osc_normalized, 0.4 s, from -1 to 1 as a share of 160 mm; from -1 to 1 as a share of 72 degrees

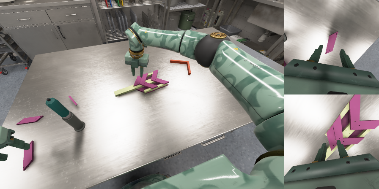R 642 -148 76, -1 0 -100, -52 -85 0, 34. L 405 380 60, 0 -1 -100, -23 97 0, 56. Base. Head -18 52. Camera 189 -24 489, 58 -19 -79, -32 -95 0

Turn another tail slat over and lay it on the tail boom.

[0.000, 0.000, 0.000, 0.000, 0.000, 0.000, 0.38, 0.006, 0.000, -0.019, 0.000, 0.000, 0.000, 0.27, 0.000, 0.000, 0.000, 0.000, 0.000]
